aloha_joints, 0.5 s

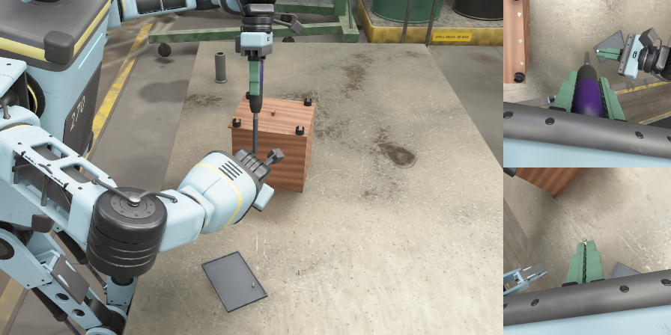R joints 98 41 -101 103 -77 44 -7, 449 -74 145, -4 60 -80, 83 -42 -36, 2. L joints 108 29 -73 99 -80 87 -121, 472 53 353, 0 -34 -94, -20 -92 34, 30. Torso joints 472. Base. Camera 485 -937 881, -2 80 -60, 100 2 0
[1.877, 0.511, -1.279, 1.720, -1.404, 1.527, -2.120, 0.27, 1.707, 0.722, -1.770, 1.799, -1.336, 0.774, -0.115, 0.02, 0.472, 0.000, 0.000, 0.000]

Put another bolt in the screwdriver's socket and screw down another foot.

[1.877, 0.512, -1.278, 1.720, -1.403, 1.526, -2.120, 0.00, 1.640, 0.684, -1.630, 1.768, -1.311, 0.739, -0.663, 0.00, 0.472, 0.000, 0.000, 0.000]
